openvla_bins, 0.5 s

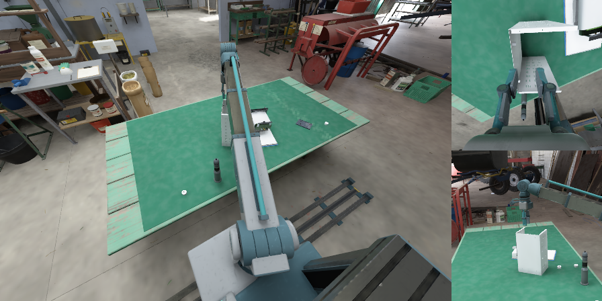R 9 -327 895, 0 65 76, 100 5 -4, 30. Base. Head -28 50. Camera 806, 0 -65 -76

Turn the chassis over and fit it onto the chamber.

128 128 128 128 128 128 80 128 158 128 128 128
